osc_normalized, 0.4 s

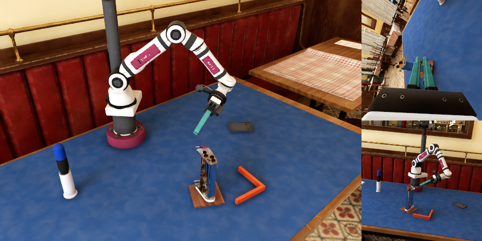R 325 -179 175, -44 -78 -44, -21 57 -80, 6. Camera 354 -1134 804, -8 85 -52, 100 9 0

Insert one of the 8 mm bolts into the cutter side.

[0.034, -0.192, 0.092, 0.022, 0.326, 0.320, 0.99]
